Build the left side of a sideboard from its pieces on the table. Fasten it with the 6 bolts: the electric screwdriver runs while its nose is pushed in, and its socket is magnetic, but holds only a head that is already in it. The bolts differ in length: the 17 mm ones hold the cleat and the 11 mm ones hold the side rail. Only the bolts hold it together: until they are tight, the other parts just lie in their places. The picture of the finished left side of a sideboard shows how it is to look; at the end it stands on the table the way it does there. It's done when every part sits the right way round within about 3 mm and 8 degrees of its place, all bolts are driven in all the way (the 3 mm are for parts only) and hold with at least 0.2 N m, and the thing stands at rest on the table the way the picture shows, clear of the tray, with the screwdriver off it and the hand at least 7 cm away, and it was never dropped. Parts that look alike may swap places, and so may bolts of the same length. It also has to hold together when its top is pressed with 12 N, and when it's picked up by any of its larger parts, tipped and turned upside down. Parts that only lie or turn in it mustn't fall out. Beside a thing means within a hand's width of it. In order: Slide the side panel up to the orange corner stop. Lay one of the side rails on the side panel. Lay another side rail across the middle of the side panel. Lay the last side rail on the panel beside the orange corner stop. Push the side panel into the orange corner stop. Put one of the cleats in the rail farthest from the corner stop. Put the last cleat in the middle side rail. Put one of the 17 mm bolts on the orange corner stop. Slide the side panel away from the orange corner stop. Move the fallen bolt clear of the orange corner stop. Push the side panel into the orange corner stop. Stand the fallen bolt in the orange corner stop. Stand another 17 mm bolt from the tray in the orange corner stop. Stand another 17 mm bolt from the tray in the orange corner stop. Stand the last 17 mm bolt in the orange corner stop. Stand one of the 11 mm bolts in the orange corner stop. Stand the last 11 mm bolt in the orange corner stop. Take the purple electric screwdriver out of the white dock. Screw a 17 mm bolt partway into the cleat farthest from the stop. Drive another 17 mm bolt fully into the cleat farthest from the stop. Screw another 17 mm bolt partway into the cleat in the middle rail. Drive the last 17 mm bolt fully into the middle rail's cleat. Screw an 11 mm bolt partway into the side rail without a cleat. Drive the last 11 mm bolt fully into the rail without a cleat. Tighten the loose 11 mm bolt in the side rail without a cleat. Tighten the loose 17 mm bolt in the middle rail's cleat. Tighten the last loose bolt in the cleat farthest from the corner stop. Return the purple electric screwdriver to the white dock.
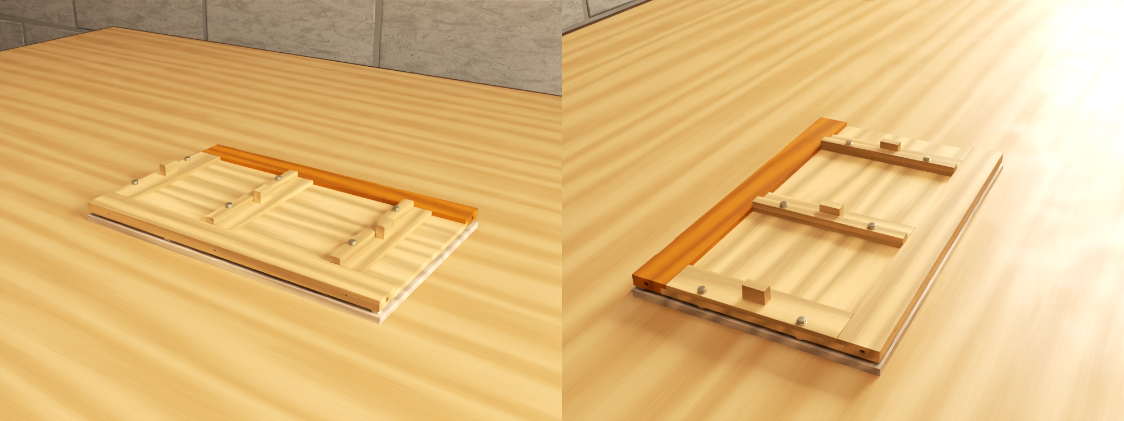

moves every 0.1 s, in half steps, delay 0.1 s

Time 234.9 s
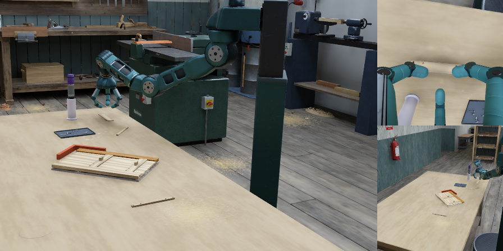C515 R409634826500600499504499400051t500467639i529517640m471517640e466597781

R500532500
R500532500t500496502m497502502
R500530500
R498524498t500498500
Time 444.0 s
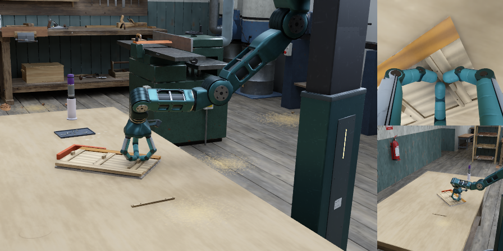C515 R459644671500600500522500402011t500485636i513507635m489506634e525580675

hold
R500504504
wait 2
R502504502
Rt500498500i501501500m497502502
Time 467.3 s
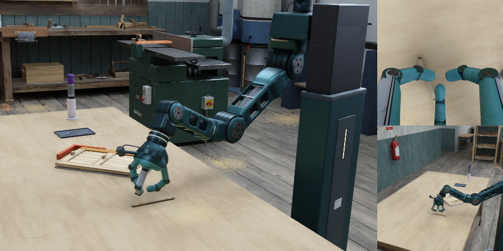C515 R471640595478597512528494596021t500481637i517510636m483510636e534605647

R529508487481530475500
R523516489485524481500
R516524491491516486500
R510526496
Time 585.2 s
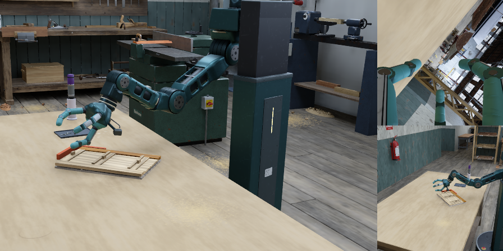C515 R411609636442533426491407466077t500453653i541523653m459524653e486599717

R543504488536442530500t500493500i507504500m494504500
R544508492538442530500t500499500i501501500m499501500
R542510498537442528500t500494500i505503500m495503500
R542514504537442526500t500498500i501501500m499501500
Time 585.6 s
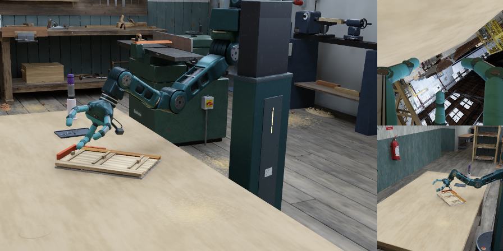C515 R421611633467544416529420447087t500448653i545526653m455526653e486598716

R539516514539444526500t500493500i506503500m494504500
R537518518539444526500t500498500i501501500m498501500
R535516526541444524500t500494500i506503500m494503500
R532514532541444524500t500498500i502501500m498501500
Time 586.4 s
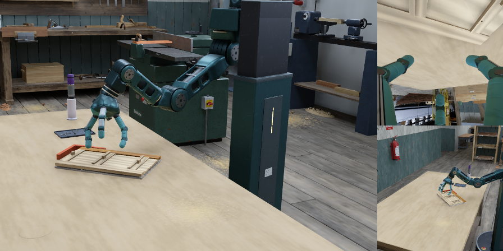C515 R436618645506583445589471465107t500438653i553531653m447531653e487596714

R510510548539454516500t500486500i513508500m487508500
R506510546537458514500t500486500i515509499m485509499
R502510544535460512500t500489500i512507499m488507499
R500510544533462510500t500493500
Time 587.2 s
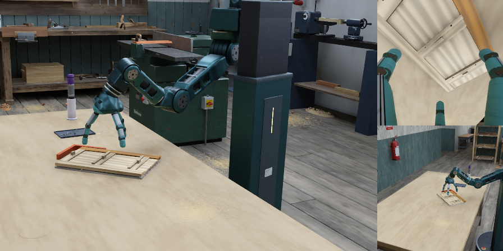C515 R437623665505600496599495513148t500415652i573542652m427542652e489597713

R495500522516482505500
R499500514512488501500
hold
hold
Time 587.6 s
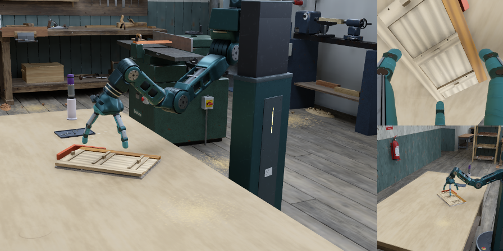C515 R436623669503600507597496524148t500416653i573542652m427542652e489598713

hold
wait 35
R500502500
R500510502500500502500
R500522502
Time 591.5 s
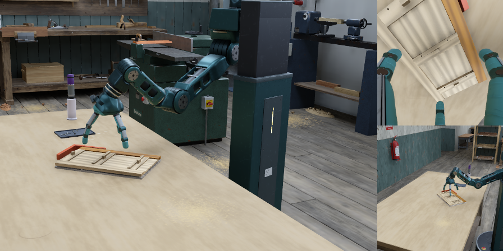C515 R436623669503600507597496524148t500416653i573542652m427542652e489598713

R500538502
R498552502
R498558502
R500554500
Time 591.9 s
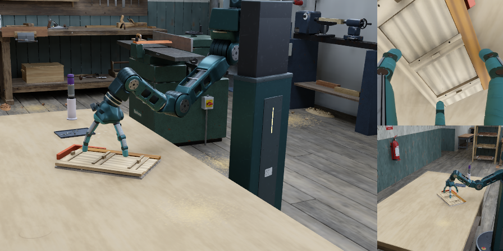C515 R436632670502600508597496524148t500416653i573542652m427542652e491601714

R500542496
R498528492
R495514488
R495506486
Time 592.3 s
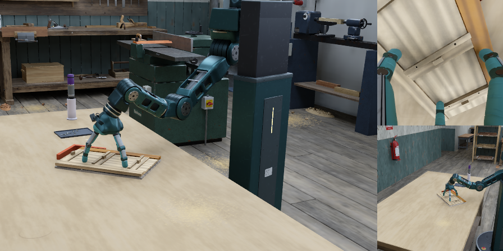C515 R436640669502600508597496524148t500416653i573542652m427542652e492605716

R493502486
R493500486
R493502482
R491504480
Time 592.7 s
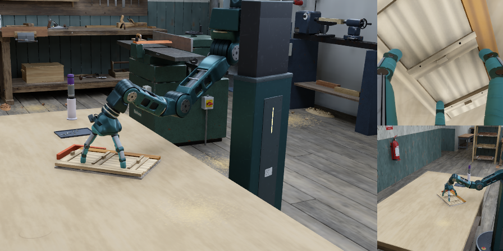C515 R434640667502600508597496524148t500416653i573542652m427542652e491602714

R491504480
R493504482
R493504482
R493504482
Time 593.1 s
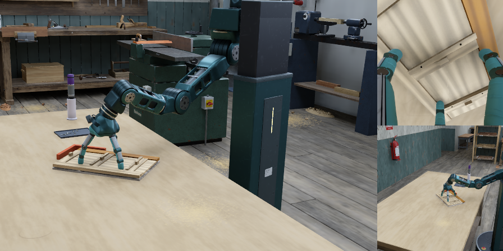C515 R433640664502600507597497524148t500417653i573542652m427542652e490599713

R493504482
R493502482
R493502484
R493504484
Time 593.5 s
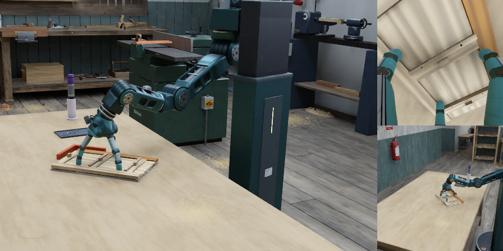C515 R432640661502600507597496524148t500417653i573542652m427542652e489595711

R495504486
hold
R498504492
hold
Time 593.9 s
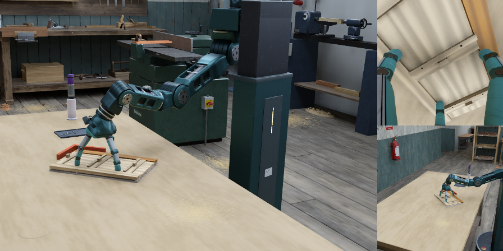C515 R431640660502600507597497524148t500416653i573542652m427542652e489592710

hold
hold
hold
hold
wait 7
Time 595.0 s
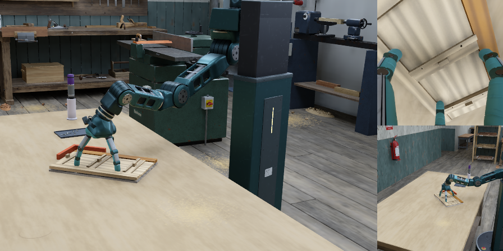C515 R431640660502600507597497524148t500416653i573542652m427542652e489592710

hold
hold
hold
hold
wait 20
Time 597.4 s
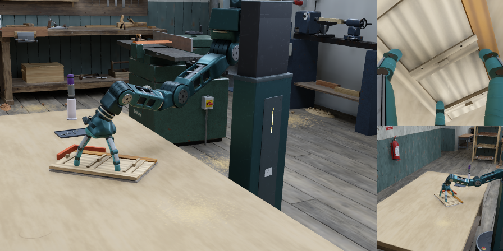C515 R431640660502600507597497524148t500416653i573542652m427542652e489592710

hold
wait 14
R500502498
R500500502
R502494504
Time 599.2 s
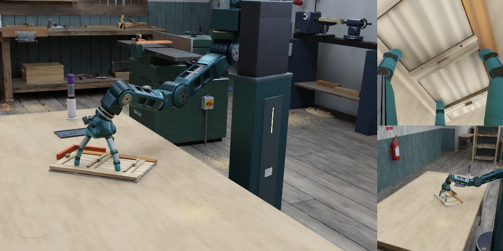C515 R431640660502600507597497524148t500416653i573542652m427542652e489592710

R502478506
R502464506
R500460506
R500466504
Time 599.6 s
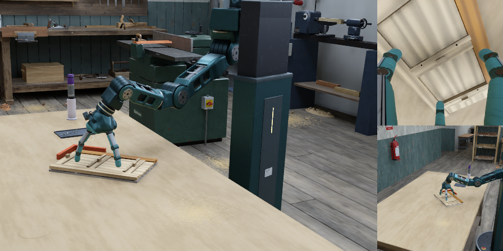C515 R431635660502600507597497524148t500416653i573542652m427542652e489592710

R498478500
hold
hold
hold
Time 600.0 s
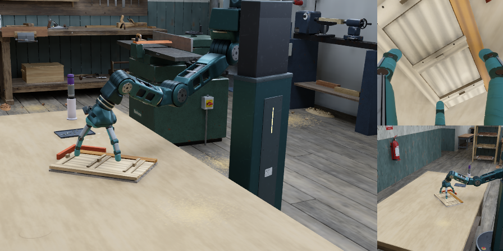C515 R431631661502600507597497524148t500416653i573542652m427542652e488591710

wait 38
R502502500
Re502496504
Re504486504
Re504480506
R500502502e504478506
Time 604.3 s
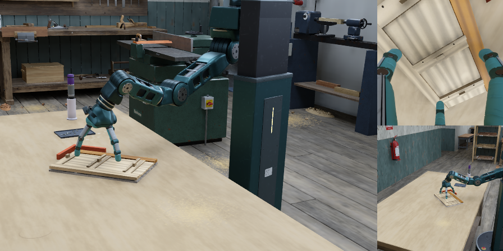C515 R431631660502600507597497524148t500416653i573542652m427542652e488589710

Re504476506
Re504472506
Re504472504
R500500500e504474504
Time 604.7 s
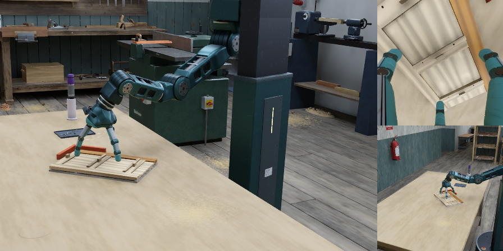C515 R431632661502600507597496524148t500416653i573542652m427542652e489584711

Re502478504
R500498500
Re502490502
hold
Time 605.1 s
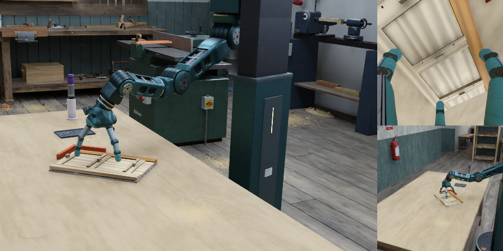C515 R431632661502600507597496524148t500416653i573542652m427542652e489579711

hold
hold
hold
hold
hold
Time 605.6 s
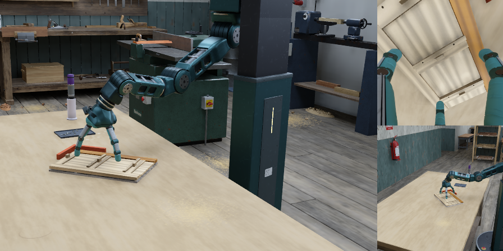C515 R431632661502600507597497524148t500416653i573542652m427542652e489578711

R500498500
R496492504
R489484513
R475478525500502502500
R462476538500506504500
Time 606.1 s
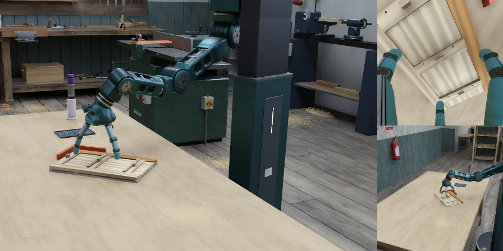C515 R430629662502600507597497523148t500416653i573542652m427542652e489578712

R451480553502508506500
R443484563502508506500
R439490571502508506500
R440494575502508506500
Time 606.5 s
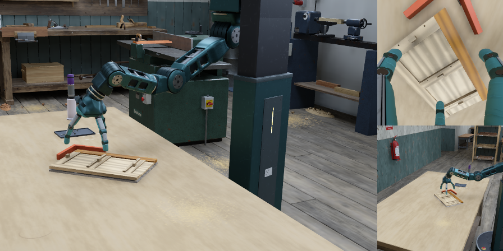C515 R419625674498600508598500518148t500416653i573542652m427542652e485579716

R442496579504508506500
R444494581504508506500
R448494581504508506500
R452496582504510506500
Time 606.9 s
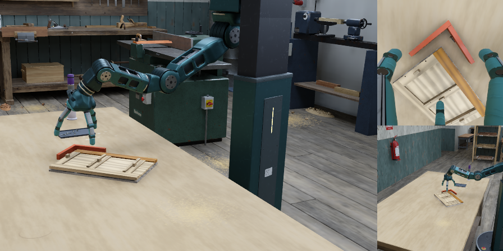C515 R406624690495599511599504512148t500416653i573542652m427542652e479581724

R454496584504510506500
R454496584504508506500
R458498586504508506500
R464502584504510506500
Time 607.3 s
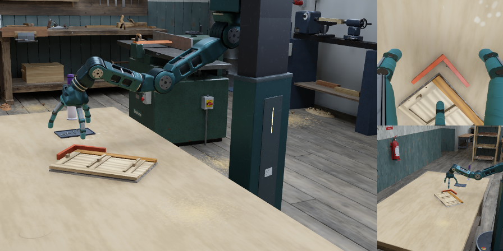C515 R396624708492599514600508506148t500416653i573542652m427542652e475583732

R472510573504508504500
R477516559504506504500
R484518539
R491516522502502502500
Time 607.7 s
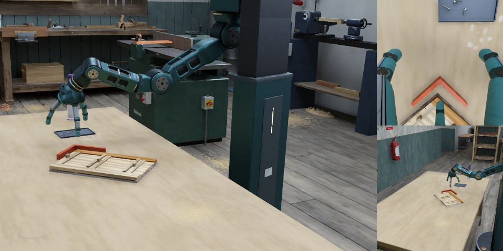C515 R390626722490598517599510501148t500416653i573542652m427542652e473585739

R496510510
hold
hold
hold
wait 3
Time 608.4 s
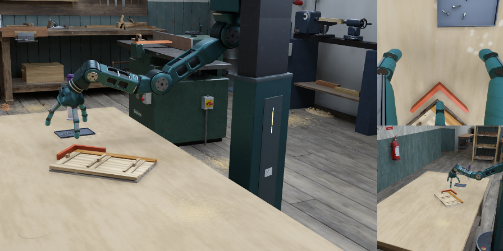C515 R390628724489598518599511500148t500416653i573542652m427542652e472586741

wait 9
R500502500
R500508500
R502518500
R502528498
R502532496
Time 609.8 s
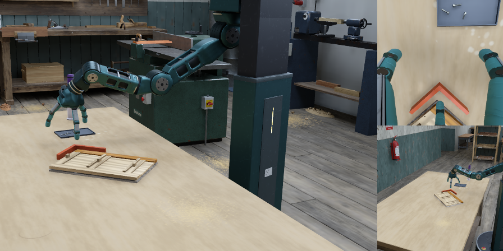C515 R390630724489598518599511500148t500416653i573542652m427542652e473587741

R502534496500502500500
R500534498
R500528500
R500520502
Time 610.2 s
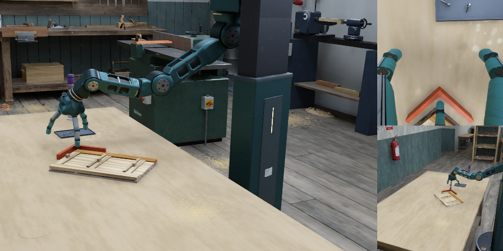C515 R390637724490598518599511500148t500416653i573542652m427542652e473587741

R502514502
R506508502
R512504497
R518500495
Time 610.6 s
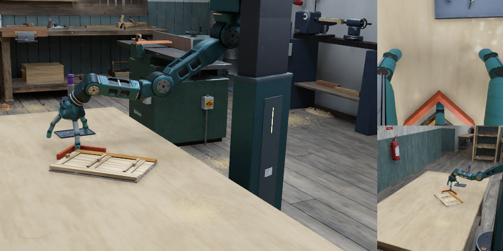C515 R390640724490598518599511499148t500416653i573542652m427542652e474589741

R520500495
R520500495
R520500495
R520500495
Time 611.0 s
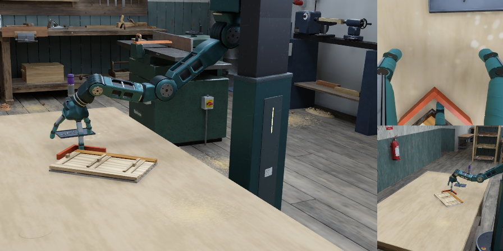C515 R394640723489598518599511500148t500416653i573542652m427542652e477593741

R520500495
R520500495
R522500495
R520500495
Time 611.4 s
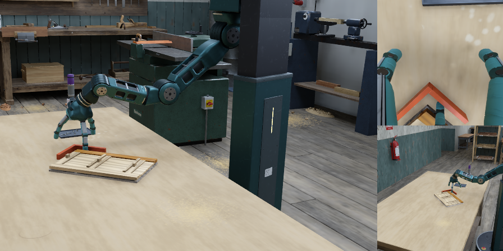C515 R398640722489598518599511500148t500416653i573542652m427542652e480596741

R520500495
R520500495
R520500495
R520500495
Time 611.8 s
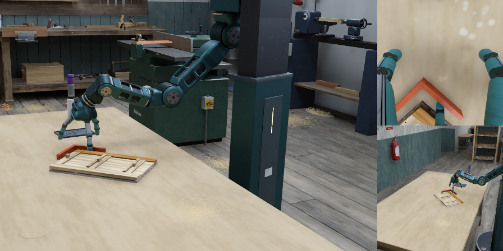C515 R403640721489598518599511499148t500416653i573542652m427542652e483599741

R520498493
R520500495
R520502495
R520500495
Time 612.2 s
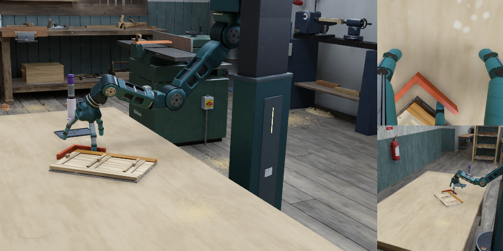C515 R407640720489598518599511500148t500416653i573542652m427542652e486602741

R520498493
R520500495
R520500495
R520500495
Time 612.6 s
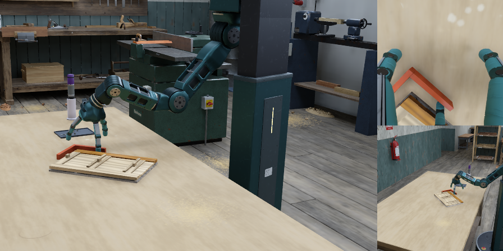C515 R411640718489598518599511500148t500416653i573542652m427542652e489604741

R520500495
R520500495
R520500497
R520500503
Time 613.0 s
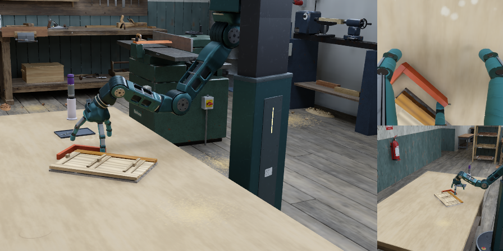C515 R415640717489598518599511500148t500416653i573542652m427542652e492606741

R518502509
R517500513
R517500513
R517500511
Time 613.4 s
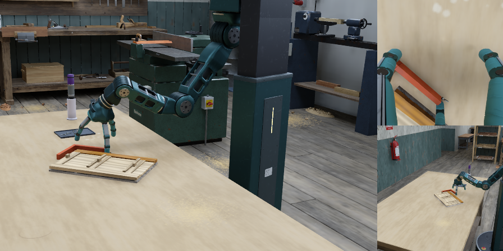C515 R419640719489598518599511499148t500416653i573542652m427542652e495609742

R516500509
R519500511
R519500511
R517500511
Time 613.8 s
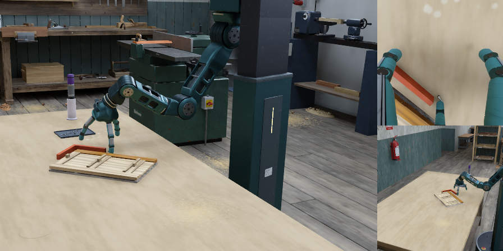C515 R423640721489598518599511500148t500416653i573542652m427542652e498611744

R517500511
R517500511
R517500511
R516500509
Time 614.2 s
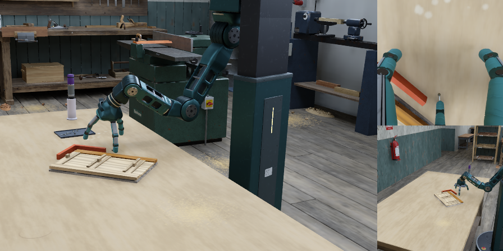C515 R426640723489598518599511499148t500416653i573542652m427542652e500613746

R514498507
R508494506
R500486500
R496474496
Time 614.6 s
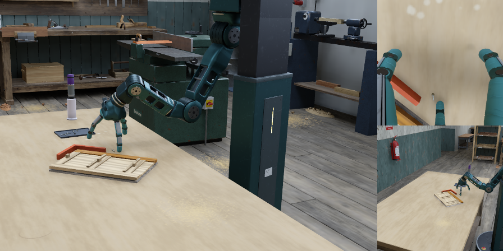C515 R429640725489598518599511500148t500416653i573542652m427542652e502615747

R496462498
R498456500
R498460500
R500472500
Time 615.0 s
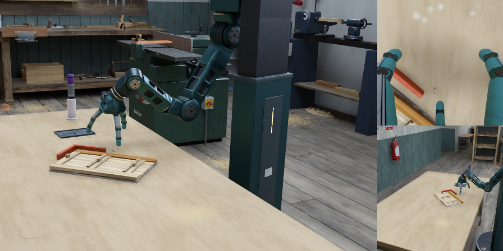C515 R428633725489598518599511500148t500416653i573542652m427542652e499612745

hold
hold
R500500500
hold
hold
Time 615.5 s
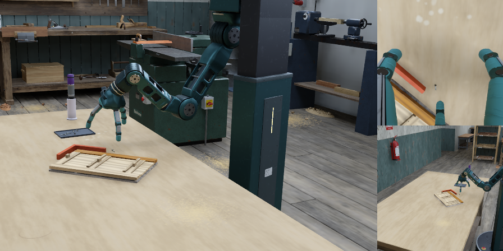C515 R428629725489598518599511500148t500416653i573542652m427542652e498611744

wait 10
R502500498t500504499i496498500m504498500
R505500490498502498500t500509499i491495500m509495500
R511502479494504498500t500512500i489494500m511494500
R518504463490508496500t500510500i489494500m510494500
R527504449488512495500t500507500i489494500m510494500
